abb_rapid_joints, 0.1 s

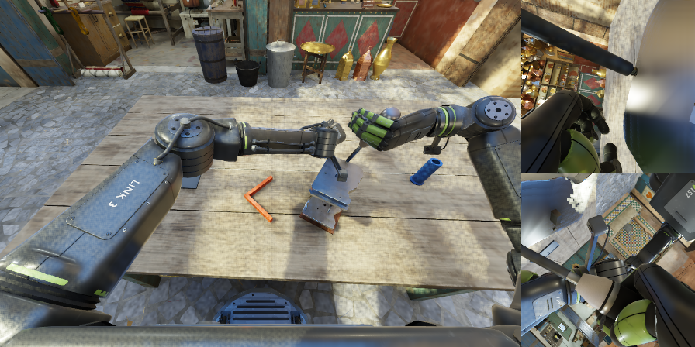R joints 35 57 -12 99 133 -77 -157, 475 -226 308, 68 74 -6, -72 64 -26, 0, tips 16 42 123, 21 49 125, 4 45 122, -12 47 122, -28 50 109. L joints 89 -13 -105 64 34 -47 38, 591 -216 143, 60 14 -79, -47 86 -21, 5, tips 18 -33 107, 18 -61 108, 7 -44 74, -10 -40 66, -21 -39 59. Torso joints 366. Base. Head 0 50. Camera 100 -4 570, 64 0 -77, 0 -100 0
T_ROB_R: MoveAbsJ [35.0,56.7,-11.7,98.6,132.8,-77.4,-156.6], vmax, fine, tool0;
T_ROB_R: g_MoveTo 0.0;
T_ROB_R: Set_thumb [15.6,42.0,122.7];
T_ROB_R: Set_index [21.1,48.6,124.8];
T_ROB_R: Set_middle [4.2,44.9,121.6];
T_ROB_R: Set_ring [-12.2,47.0,121.6];
T_ROB_R: Set_little [-28.0,50.0,109.3];
T_ROB_L: MoveAbsJ [88.8,-12.8,-104.6,63.7,34.5,-47.1,37.8], vmax, fine, tool0;
T_ROB_L: g_MoveTo 4.9;
T_ROB_L: Set_thumb [17.6,-32.7,106.7];
T_ROB_L: Set_index [18.0,-61.4,107.8];
T_ROB_L: Set_middle [6.6,-43.8,74.4];
T_ROB_L: Set_ring [-10.0,-40.2,66.0];
T_ROB_L: Set_little [-20.9,-38.7,59.2];
Set_torso [365.5];
Set_base [0.0,0.0,0.0];
Set_head [0.0,50.0];

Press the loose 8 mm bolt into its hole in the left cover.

T_ROB_R: MoveAbsJ [35.5,56.4,-11.6,98.4,132.4,-77.9,-155.9], vmax, fine, tool0;
T_ROB_R: Set_thumb [24.5,66.0,111.7];
T_ROB_R: Set_index [17.9,21.6,109.8];
T_ROB_R: Set_middle [4.7,43.7,120.8];
T_ROB_R: Set_little [-27.3,48.7,108.8];
T_ROB_L: MoveAbsJ [88.9,-12.8,-104.5,63.9,34.7,-47.2,37.6], vmax, fine, tool0;
T_ROB_L: g_MoveTo 4.5;
T_ROB_L: Set_thumb [17.6,-33.5,107.1];
T_ROB_L: Set_index [17.9,-61.3,107.8];
T_ROB_L: Set_middle [6.6,-43.9,74.6];
T_ROB_L: Set_ring [-10.1,-40.2,65.3];
T_ROB_L: Set_little [-20.6,-38.6,59.2];
Set_torso [359.5];
Set_base [-0.1,-0.1,0.0];
